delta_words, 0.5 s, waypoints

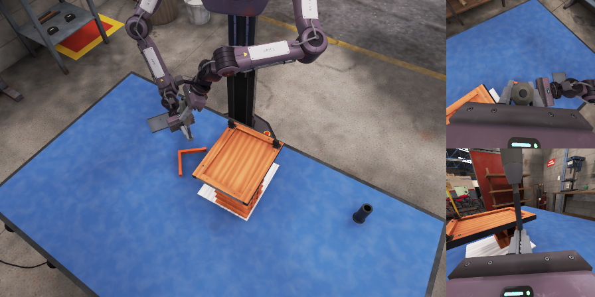R -176 1008 746, 46 7 -89, -89 1 -46, 2. L -184 844 735, -56 81 -17, -28 0 96, 29. Base. Camera 1186, -3 83 56, 100 4 0

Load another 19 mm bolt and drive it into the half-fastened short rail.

R left 1 away 1 open 8 L up 1 tipaway 0 close 29 B500500500
